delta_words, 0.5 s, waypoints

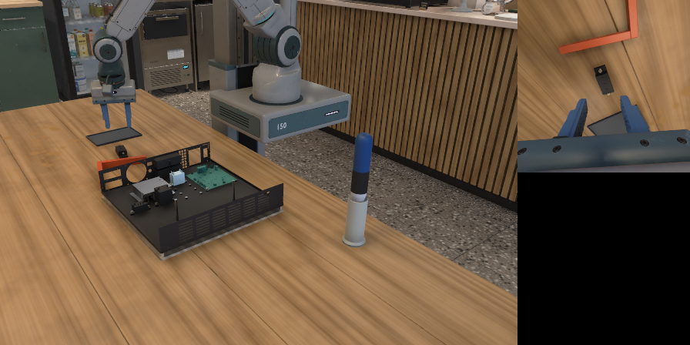R -393 442 1238, -6 98 19, -97 -1 -23, 46. Base. Camera 1304, 0 43 90, 100 0 0

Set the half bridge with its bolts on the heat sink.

R left 4 down 52 away 6 tipaway 4 ccw 17 tipleft 1 open 6 B500500500
